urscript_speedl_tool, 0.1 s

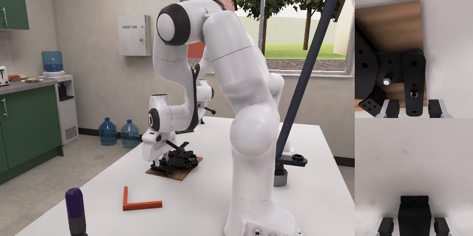R 153 526 1841, 0 100 0, -25 0 -97, 46. L -73 482 1076, 0 100 0, -52 0 -85, 33. Camera 545, 0 26 96, 100 1 0

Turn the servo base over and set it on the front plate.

speedl(in_tool([0.002, -0.004, 0.003, 0.00, 0.00, 0.00]), a=5) # right
rq_move(108) # right
speedl(in_tool([-0.005, -0.004, -0.209, 0.00, 0.00, 0.00]), a=5) # left
rq_move(151) # left
